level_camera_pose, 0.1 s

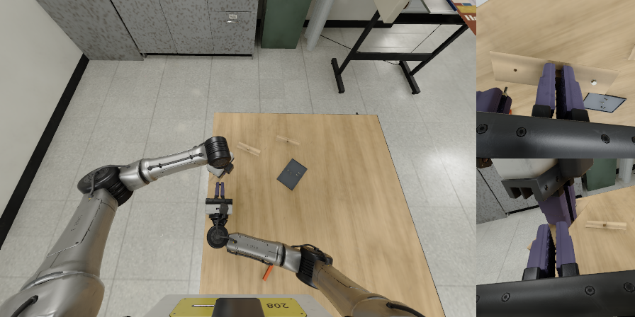R -68 638 138, 1 2 100, 100 7 -1, 6. L -63 650 210, 0 100 0, 57 0 82, 7. Base. Head 0 69. Camera 1612, 0 93 37, 100 0 0
R483659285501502600600507499006 L484663302500600500557500582007 B500500500 E500500

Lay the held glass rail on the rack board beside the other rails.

R479658286500497600600503500006 L484662302500600500557500582000
